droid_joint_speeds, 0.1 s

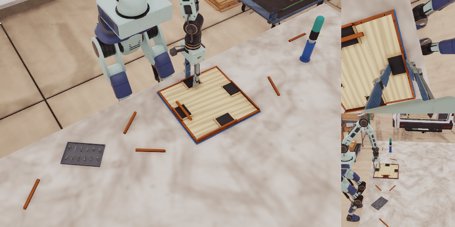R joints -5 35 9 133 -28 12 -47, 371 80 32, 2 0 -100, -100 5 -3, 52. Torso joints 355. Base. Camera 1210 -573 1099, -53 34 -78, 55 83 -1

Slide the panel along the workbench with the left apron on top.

[0.32, 0.05, 0.20, -0.15, 0.06, 0.11, -0.18, 0.52, 0.000, 0.000, 0.000, 0.00]
